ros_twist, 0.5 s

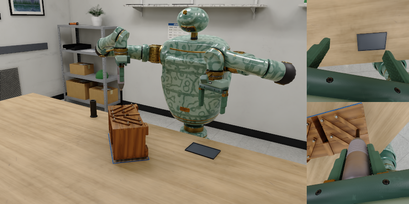R 415 -244 317, 0 0 -100, -71 -70 0, 35. L 454 249 273, -1 0 -100, -34 -94 0, 100. Base. Camera 1439 567 626, -81 -49 -32, -52 85 2

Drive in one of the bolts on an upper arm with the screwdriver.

right_twist: {linear: {x: 0.000, y: 0.001, z: -0.001}, angular: {x: 0.00, y: 0.00, z: 0.00}}
right_gripper: {position: 0.025}
left_twist: {linear: {x: 0.000, y: 0.000, z: 0.000}, angular: {x: 0.00, y: 0.00, z: 0.00}}
left_gripper: {position: 0.100}
cmd_vel: {linear: {x: 0.000, y: 0.000}, angular: {z: 0.000}}
